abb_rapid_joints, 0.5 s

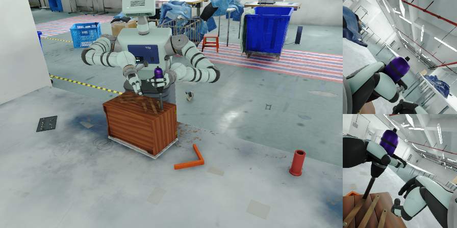R joints 102 24 -67 67 64 -59 89, 682 118 266, 24 40 -88, 94 13 32, 4, tips 15 27 90, 15 52 92, 5 36 62. L joints 60 51 -30 96 25 -31 145, 702 153 343, 51 -86 5, -86 -51 -2, 0, tips 10 -33 99, 16 -30 100, 5 -36 69. Torso joints 180. Base. Camera 1683 390 750, -86 -13 -49, -13 99 -4
T_ROB_R: MoveAbsJ [102.1,23.8,-67.3,66.6,63.8,-59.0,88.9], vmax, fine, tool0;
T_ROB_R: g_MoveTo 4.0;
T_ROB_R: Set_thumb [15.1,27.2,90.5];
T_ROB_R: Set_index [15.2,51.5,91.8];
T_ROB_R: Set_middle [5.1,36.1,62.2];
T_ROB_L: MoveAbsJ [60.1,51.1,-29.7,95.6,25.2,-30.5,145.4], vmax, fine, tool0;
T_ROB_L: g_MoveTo 0.0;
T_ROB_L: Set_thumb [9.8,-32.7,98.8];
T_ROB_L: Set_index [16.4,-29.8,99.8];
T_ROB_L: Set_middle [4.8,-36.3,69.2];
Set_torso [180.5];
Set_base [0.0,0.0,0.0];

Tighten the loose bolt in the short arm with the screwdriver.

T_ROB_R: MoveAbsJ [102.1,23.7,-67.3,66.3,63.9,-59.0,88.8], vmax, fine, tool0;
T_ROB_R: g_MoveTo 3.8;
T_ROB_R: Set_thumb [15.1,27.9,90.0];
T_ROB_R: Set_index [15.2,51.3,91.8];
T_ROB_R: Set_middle [5.1,36.2,62.4];
T_ROB_L: MoveAbsJ [59.5,50.6,-29.2,95.4,24.5,-30.0,145.6], vmax, fine, tool0;
T_ROB_L: Set_thumb [25.8,-53.9,87.7];
T_ROB_L: Set_index [22.4,-6.9,80.8];
T_ROB_L: Set_middle [5.1,-36.3,62.0];
Set_base [0.0,-0.1,0.0];
